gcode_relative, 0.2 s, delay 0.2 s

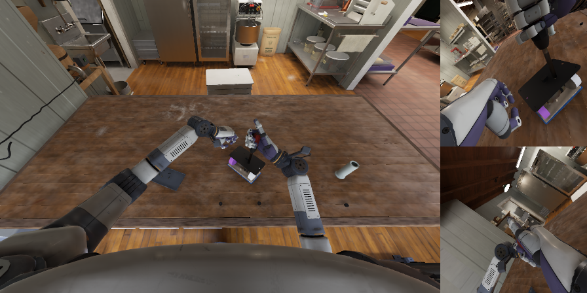R 480 -83 288, -10 97 21, 99 7 15, 0, tips 67 95 80, 22 43 78, 5 35 65, -11 33 61, -28 42 71. L 581 -45 121, 0 -16 -99, -52 84 -14, 3, tips 18 -34 106, 18 -60 107, 6 -44 74, -10 -40 66, -21 -39 60. Base. Head 0 52. Camera 125 0 699, 61 0 -79, 0 -100 0

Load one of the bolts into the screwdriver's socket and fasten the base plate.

T1 G91 G1 X-2.2 Y2.2 Z-0.7
